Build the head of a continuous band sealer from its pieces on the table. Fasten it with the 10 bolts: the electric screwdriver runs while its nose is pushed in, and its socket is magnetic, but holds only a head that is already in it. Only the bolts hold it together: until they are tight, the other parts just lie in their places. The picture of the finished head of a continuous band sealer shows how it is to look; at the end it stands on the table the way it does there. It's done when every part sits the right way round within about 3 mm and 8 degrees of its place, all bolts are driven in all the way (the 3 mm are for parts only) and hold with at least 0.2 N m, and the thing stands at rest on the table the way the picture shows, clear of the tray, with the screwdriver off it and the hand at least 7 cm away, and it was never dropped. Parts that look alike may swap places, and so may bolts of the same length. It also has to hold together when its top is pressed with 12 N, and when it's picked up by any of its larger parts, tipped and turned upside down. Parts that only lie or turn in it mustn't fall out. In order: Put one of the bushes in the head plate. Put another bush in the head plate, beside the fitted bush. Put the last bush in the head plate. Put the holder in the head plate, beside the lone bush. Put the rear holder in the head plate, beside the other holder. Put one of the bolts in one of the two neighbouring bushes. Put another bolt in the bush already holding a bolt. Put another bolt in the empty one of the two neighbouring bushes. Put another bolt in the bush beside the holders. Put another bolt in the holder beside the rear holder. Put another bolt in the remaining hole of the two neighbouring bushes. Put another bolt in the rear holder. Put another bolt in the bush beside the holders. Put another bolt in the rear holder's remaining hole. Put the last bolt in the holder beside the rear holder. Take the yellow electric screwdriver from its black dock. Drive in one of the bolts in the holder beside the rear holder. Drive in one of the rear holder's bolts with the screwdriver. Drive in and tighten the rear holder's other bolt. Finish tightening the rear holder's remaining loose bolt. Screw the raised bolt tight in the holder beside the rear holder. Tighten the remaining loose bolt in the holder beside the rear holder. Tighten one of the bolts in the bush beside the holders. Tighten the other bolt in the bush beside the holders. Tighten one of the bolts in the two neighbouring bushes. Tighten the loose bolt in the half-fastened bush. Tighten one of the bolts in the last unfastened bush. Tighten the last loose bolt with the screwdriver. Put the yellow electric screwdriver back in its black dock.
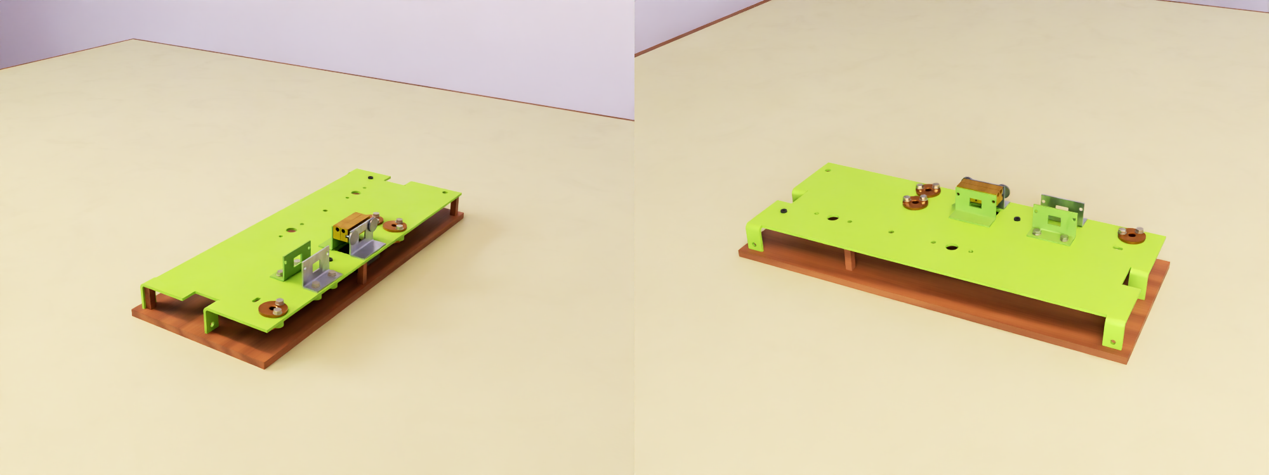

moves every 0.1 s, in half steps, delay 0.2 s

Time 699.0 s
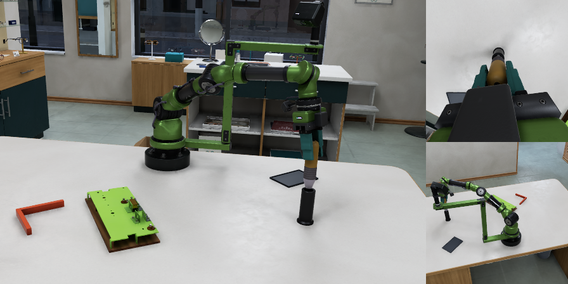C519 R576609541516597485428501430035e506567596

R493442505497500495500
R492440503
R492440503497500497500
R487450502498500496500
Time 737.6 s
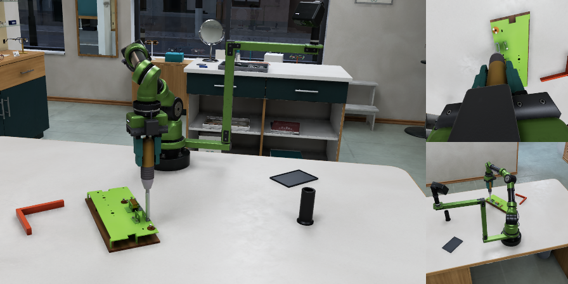C519 R464611522500600500409500459035e447552598

R489464501
R472470502
R459484504
R459492504
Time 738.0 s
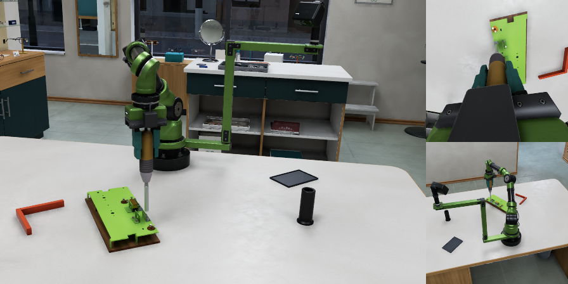C519 R463605522500600500409500459035e448551599

R470496504
R483498501
R494498500
hold
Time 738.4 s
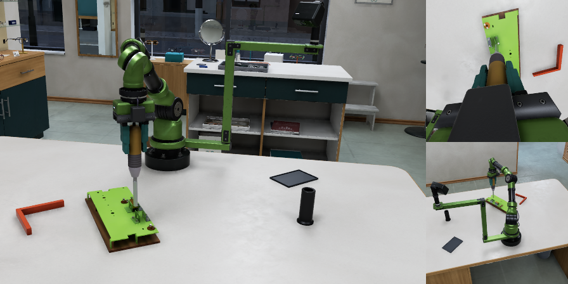C519 R456603523500600500409500459035e445550600

hold
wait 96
R498500499
R495504496
R494510492
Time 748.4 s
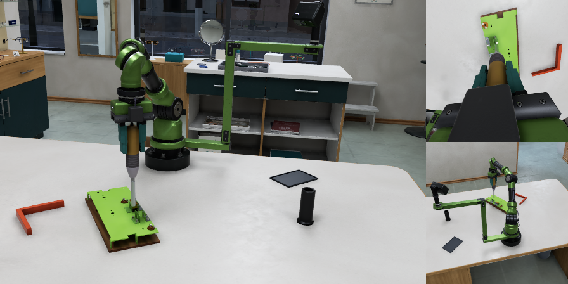C519 R455603523500600500409500459035e445550600

R494516489
R495522490
R497526495
R498526499
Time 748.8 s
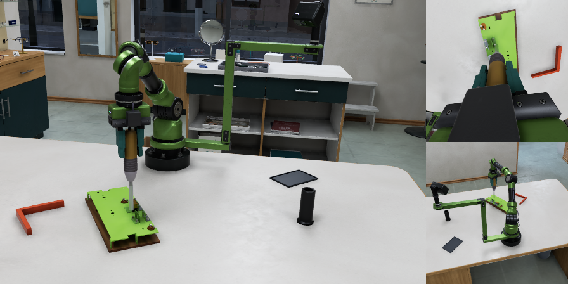C519 R453607521500600500409500459035e445552599

R500520500
R502514501e490506499
R503506503
hold
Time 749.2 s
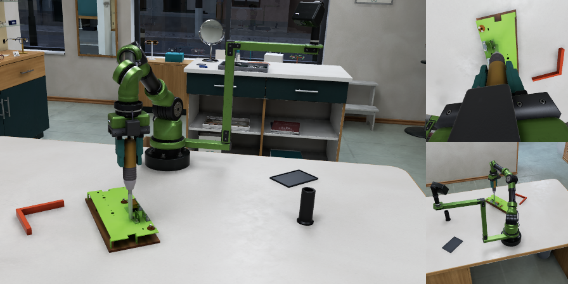C519 R453612521500600500409500459035e444553598

hold
hold
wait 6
R500498503
hold
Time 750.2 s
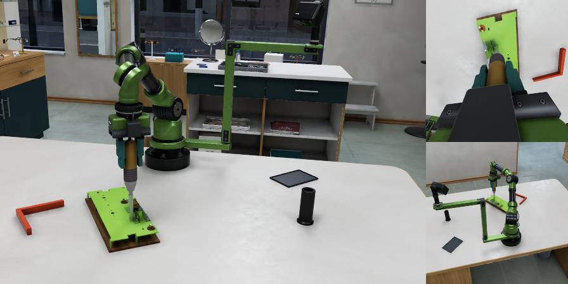C519 R454613521500600500409500459035e443553598

R500498503
hold
R502498501
hold
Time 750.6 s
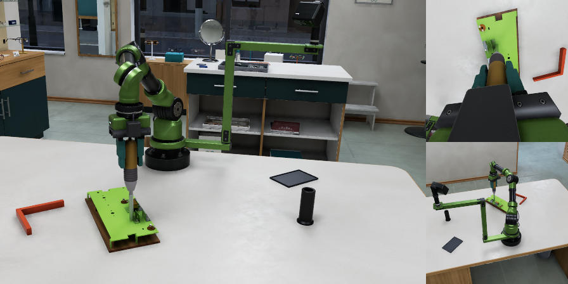C519 R454613522500600500409500459035e442553599

hold
R500494500
R498492499
R500490500
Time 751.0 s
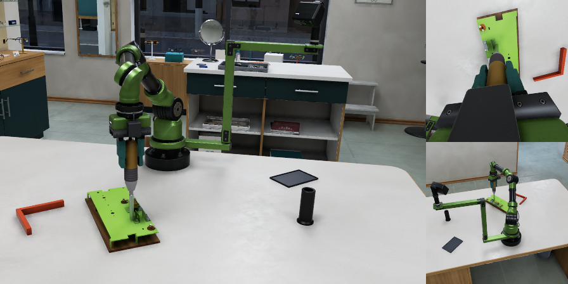C519 R454613522500600500409500459035e442553599

R502492504
R503494508
R504498511
R503500508
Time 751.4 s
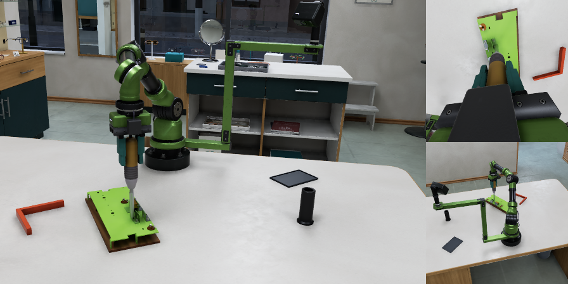C519 R454611522500600500409500459035e443553599

R502498504
hold
R502498501
hold
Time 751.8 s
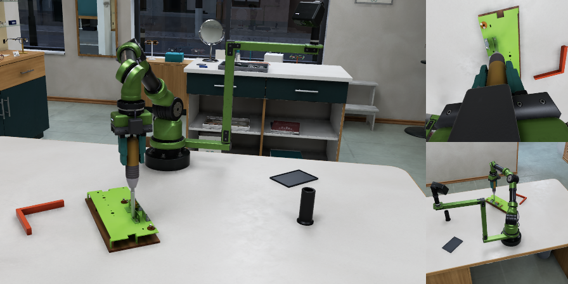C519 R455611524500600500409500459035e442551601

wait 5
R500502500
hold
hold
R500500500
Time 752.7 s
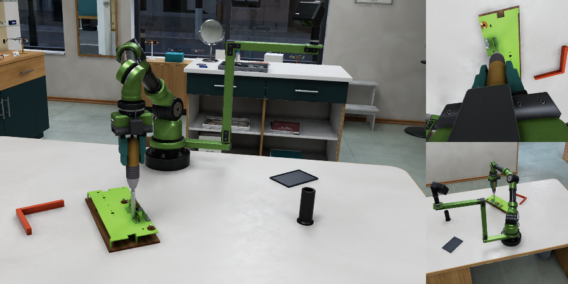C519 R455612524500600500409500459035e442551601

R500506500
R500510500
R500510500
R500510500
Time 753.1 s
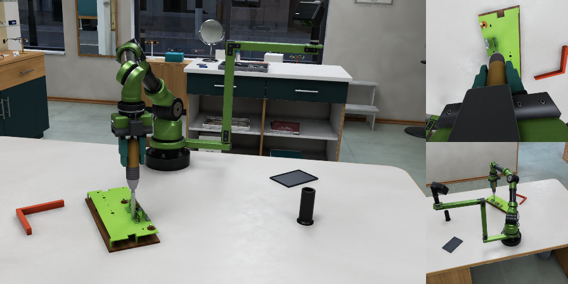C519 R455612524500600500409500459035e442551601

hold
R500508500
hold
R500508500
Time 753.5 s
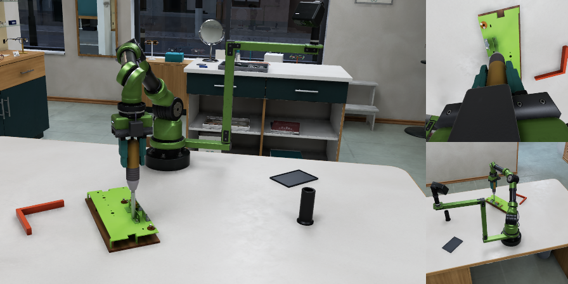C519 R455613524500600500409500459035e442551601

hold
hold
hold
hold
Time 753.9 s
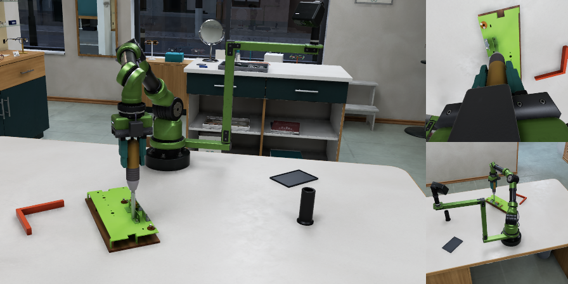C519 R455613524500600500409500459035e442551600

hold
R500504500
R500498500
R500496500
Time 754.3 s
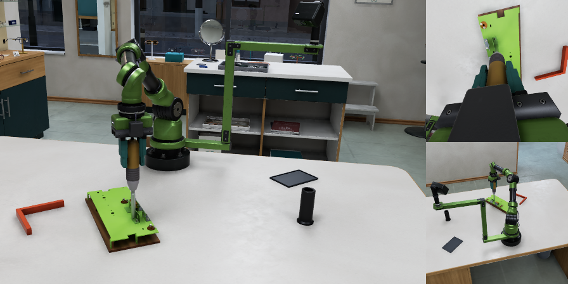C519 R455613524500600500409500459035e442551600

R500498500
hold
hold
hold
hold
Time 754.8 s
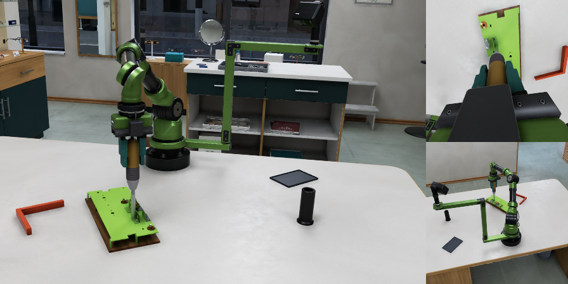C519 R455613524500600500409500459035e442551601

hold
hold
R500496500
R500492500
R500488500
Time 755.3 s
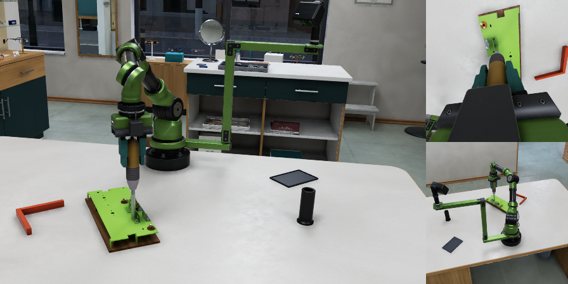C519 R455613524500600500409500459035e442551601

R500486500
hold
hold
hold
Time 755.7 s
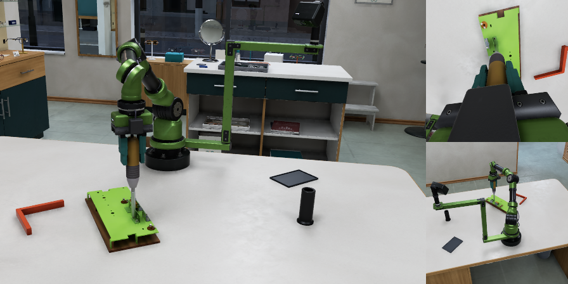C519 R455611524500600500409500459035e443551601

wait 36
R500494500
R500482500
R503470497
R505464488
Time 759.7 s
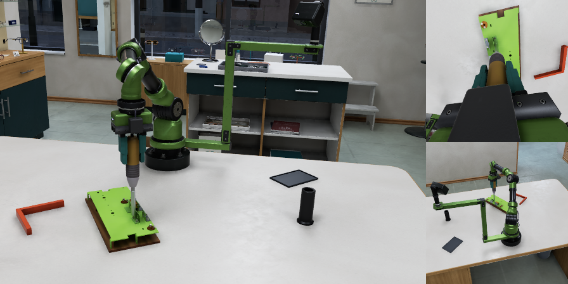C519 R455610524500600500409500459035e443551601

R508468478
R511480472
R512492476
R506496487
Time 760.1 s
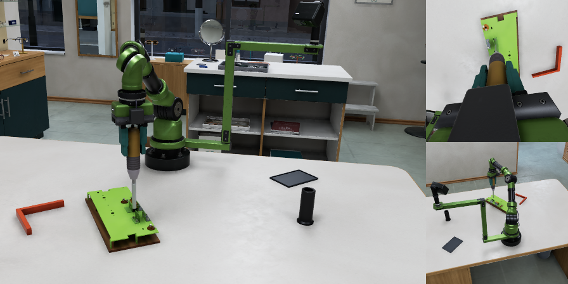C519 R456604521500600500409500459035e446552598

hold
hold
hold
hold
hold
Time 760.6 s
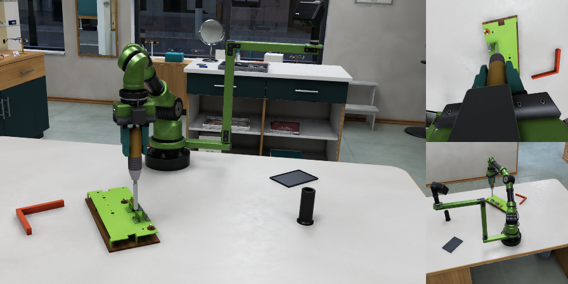C519 R457603518500600500409500459035e448555595

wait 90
R503500500
R511502499
R520506496
R524510494
R521516494
R514524496
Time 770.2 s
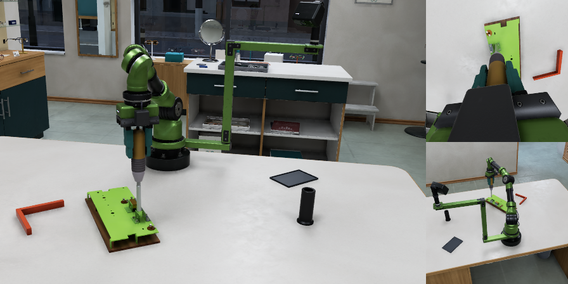C519 R460605517500600500409500458035e449555595

R507526498
R502524501
R497520503
R495512509
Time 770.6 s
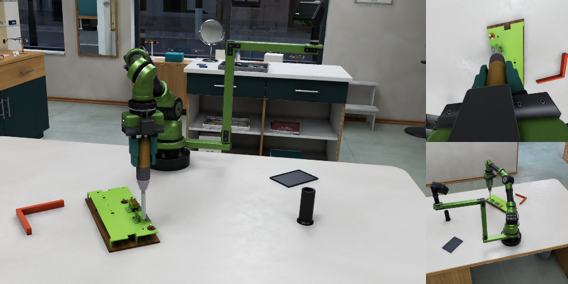C519 R463610517500600500409500459035e449556593

R494502513
R494496513
R494498510
R496498507
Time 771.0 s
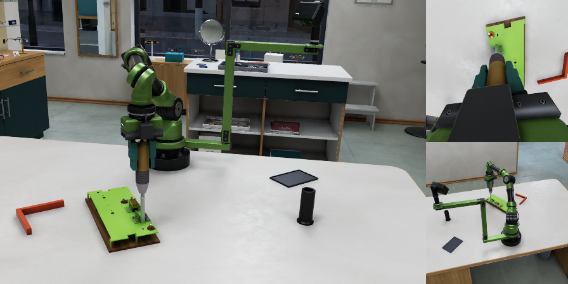C519 R461613519500600500409500459035e447555595

hold
hold
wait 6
R498498499
hold
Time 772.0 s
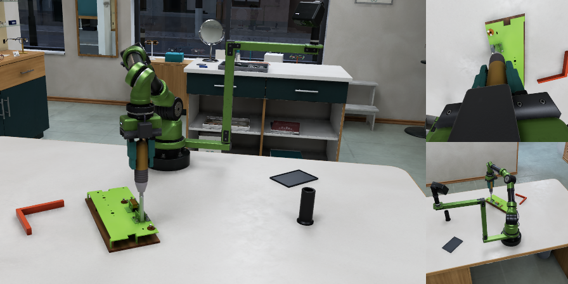C519 R461612520500600500409500459035e446554597

R498498499
hold
hold
R502498501
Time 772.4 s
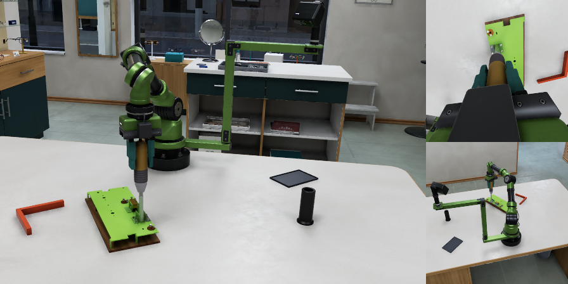C519 R461613520500600500409500459035e446554596

R503496503
R502488501e497502500
R502478501
R500472500
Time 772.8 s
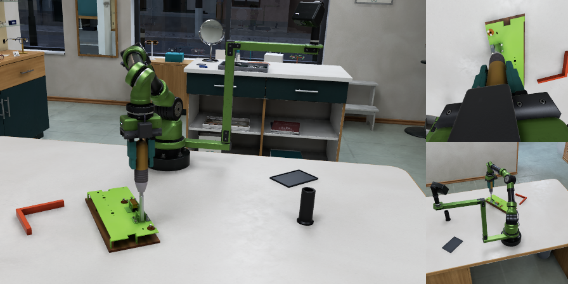C519 R461612520500600500409500459035e446554596

R503470500
R500474500
R498480499
R498488499
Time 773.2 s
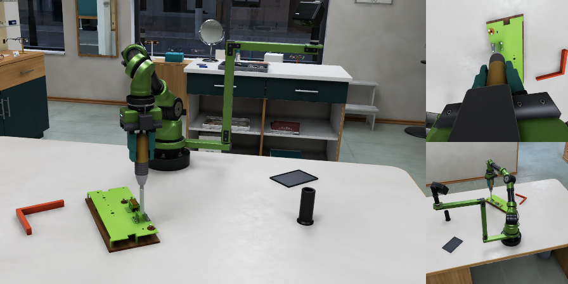C519 R461607520500600500409500459035e447553597

hold
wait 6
R498496499
R493494496
R487492494
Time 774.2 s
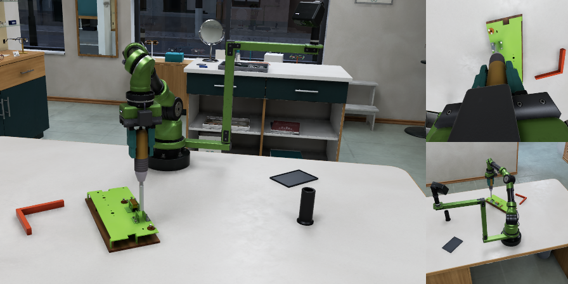C519 R461605520500600500409500459035e448553596

R482492493
R485494493
R491496495
hold
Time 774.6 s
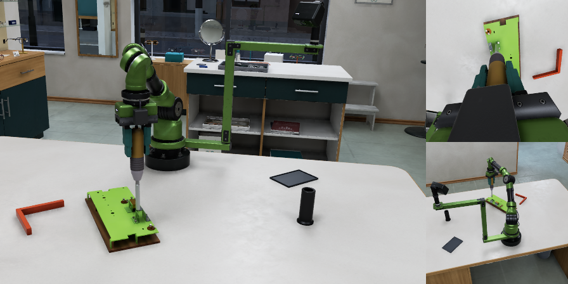C519 R458604518500600500409500459035e448554595

hold
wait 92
R499500502
R497504503
R496508502
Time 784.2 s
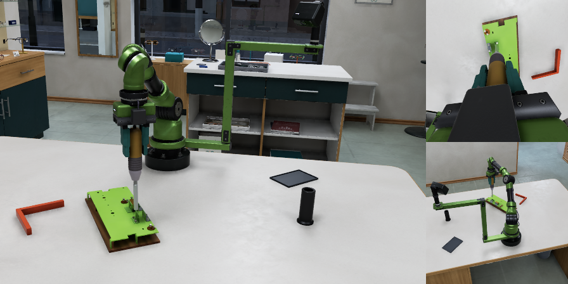C519 R457604518500600500409500459035e448555595

R497514500
R500520500
R502522501
R502518501
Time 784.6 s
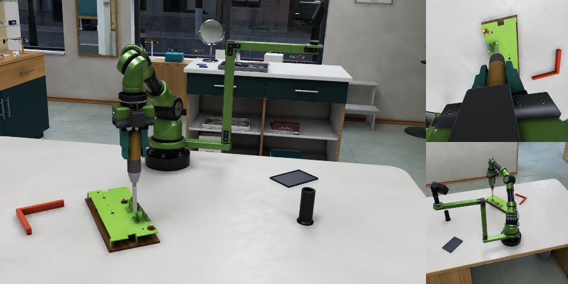C519 R457606518500600500409500459035e447555595

R500512500
R500508500
R500504500
R500502500
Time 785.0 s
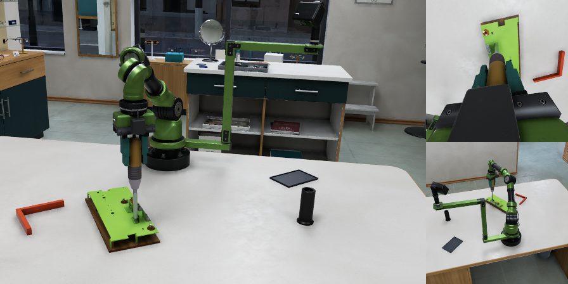C519 R457610518500600500409500458035e446555595

hold
hold
hold
hold
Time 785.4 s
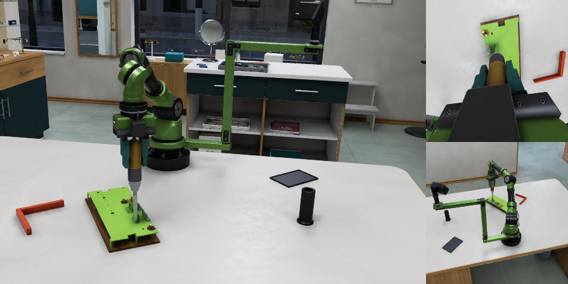C519 R457611518500600500409500459035e446555595

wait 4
R500500500
R500502500
hold
R500500503
hold
R502498501
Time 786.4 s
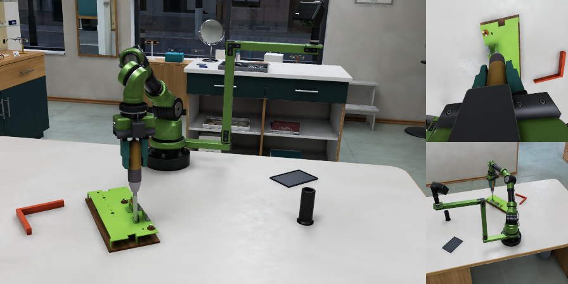C519 R457612518500600500409500459035e446555595

R502498501
R502500501
R500506500
R500510500
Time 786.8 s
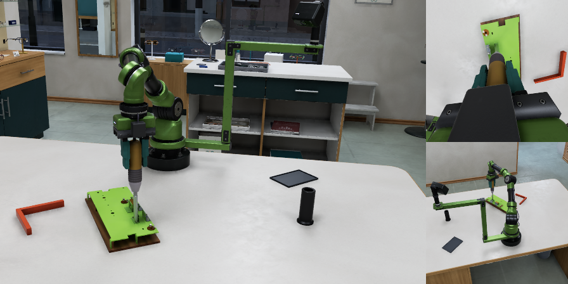C519 R457612519500600500409500459035e445555596

R500510500
hold
R500508500
hold
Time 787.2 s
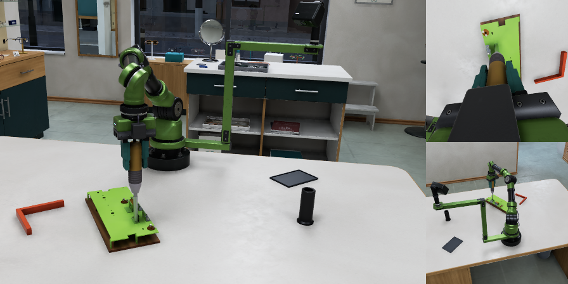C519 R457613519500600500409500459035e445555596

R500508500
hold
hold
hold
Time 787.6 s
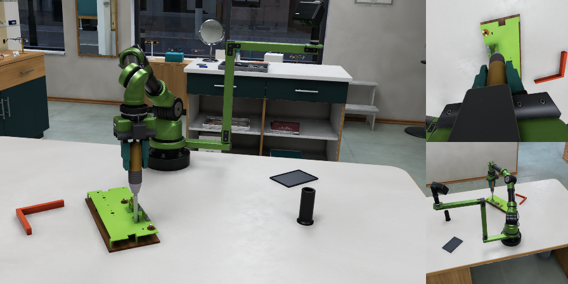C519 R457613519500600500409500459035e445555596

hold
hold
hold
hold
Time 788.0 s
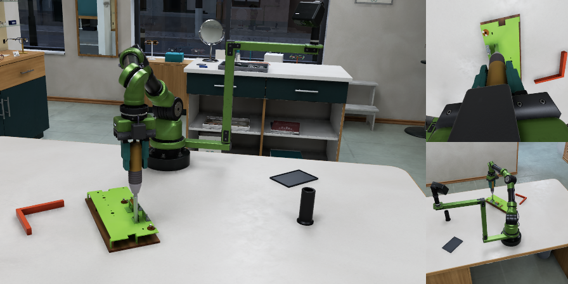C519 R457613519500600500409500459035e445555596

hold
hold
hold
hold
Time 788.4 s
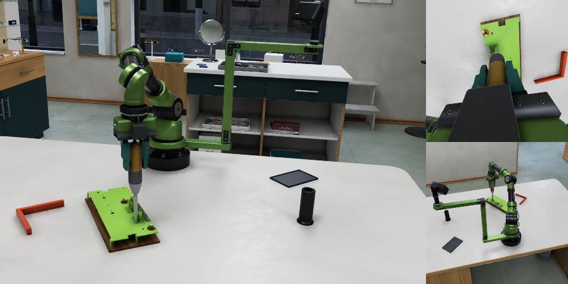C519 R457613519500600500409500459035e445555596

hold
R500508500
hold
R500508500
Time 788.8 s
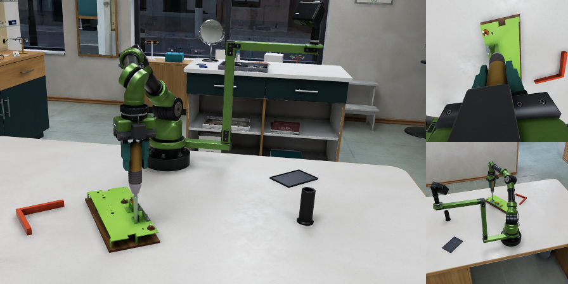C519 R457613519500600500409500459035e445555596

R500508500
hold
R500508500
hold
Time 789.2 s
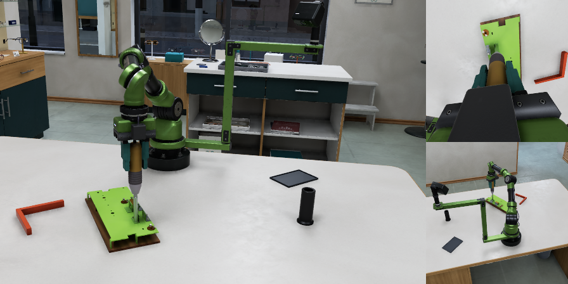C519 R457613519500600500409500459035e445555596

R500508500
hold
R500508500
hold
